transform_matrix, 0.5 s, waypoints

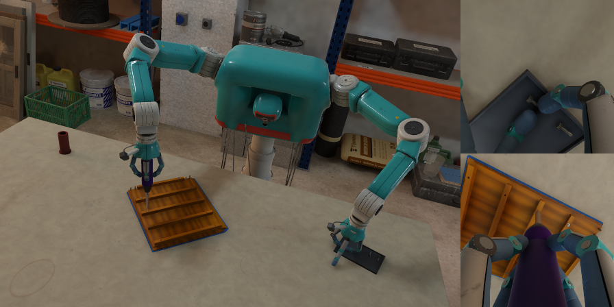R 548 -318 182, 0 2 -100, -94 -34 -1, 29, tips 0 -21 122, 21 0 122, 0 22 122, -21 0 122. L 481 352 2, -4 -11 -99, -34 -93 12, 7, tips 0 11 110, 96 0 109, 0 -10 110, -96 0 109. Base. Camera 1486 69 915, -84 -12 -53, -21 97 12
right matrix: 0.343 -0.939 0.000 0.548 -0.939 -0.343 0.017 -0.318 -0.016 -0.006 -1.000 0.182; gripper: 0.029; thumb: 0.000 -0.021 0.122; index: 0.021 0.000 0.122; middle: 0.000 0.022 0.122; ring: -0.021 0.000 0.122
left matrix: 0.939 -0.343 -0.041 0.481 -0.345 -0.932 -0.113 0.352 0.001 0.121 -0.993 0.002; gripper: 0.007; thumb: 0.000 0.011 0.110; index: 0.096 0.000 0.109; middle: 0.000 -0.010 0.110; ring: -0.096 0.000 0.109
base: 0.000 0.000 0.000

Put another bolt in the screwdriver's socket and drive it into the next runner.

right matrix: 0.343 -0.939 -0.001 0.549 -0.939 -0.343 0.016 -0.318 -0.016 -0.005 -1.000 0.178; gripper: 0.014; thumb: 0.001 0.002 0.109; index: -0.014 0.001 0.097; middle: 0.006 -0.011 0.100; ring: 0.008 0.001 0.104
left matrix: 0.938 -0.343 -0.043 0.481 -0.346 -0.931 -0.114 0.351 -0.001 0.121 -0.993 0.000; gripper: 0.000; thumb: 0.000 0.005 0.111; middle: 0.000 -0.005 0.111; ring: -0.096 0.000 0.108
